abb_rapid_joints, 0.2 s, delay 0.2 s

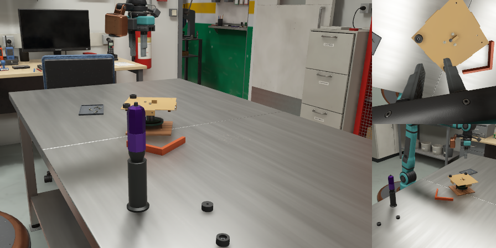R joints 4 4 88 0 87 146, 703 -43 261, 0 0 -100, 51 -86 0, 33. Base. Camera 196 -1222 398, 49 82 -29, 86 -51 2
MoveAbsJ [3.9,4.3,88.4,-0.1,87.0,145.6], vmax, fine, tool0;
g_MoveTo 32.5;
Set_base [0.0,0.0,0.0];

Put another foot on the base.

MoveAbsJ [4.0,4.4,88.4,-0.1,87.0,145.5], vmax, fine, tool0;
Set_base [0.0,-97.6,0.0];
